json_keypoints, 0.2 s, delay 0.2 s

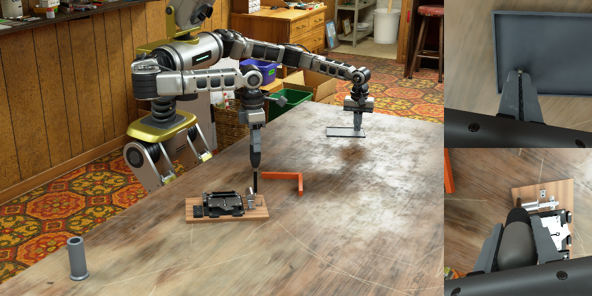R 475 -264 181, 5 4 -100, 64 -77 0, 32. L 531 446 15, -1 3 -100, -97 -24 0, 2. Base. Camera 1278 -1694 853, -50 78 -38, 84 53 -2
{"right": {"points": [468.8, -269.5, 301.2, 457.9, -244.2, 181.5, 491.4, -284.3, 181.4]}, "left": {"points": [531.9, 441.6, 135.3, 520.5, 443.0, 15.3, 541.8, 448.3, 15.4]}, "base": [0.0, 0.0, 0.000]}

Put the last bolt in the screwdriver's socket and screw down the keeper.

{"right": {"points": [468.8, -269.6, 296.2, 468.2, -256.8, 176.5, 481.0, -272.1, 176.5]}, "left": {"points": [532.0, 441.7, 133.3, 521.4, 443.4, 13.4, 541.1, 448.3, 13.4]}}
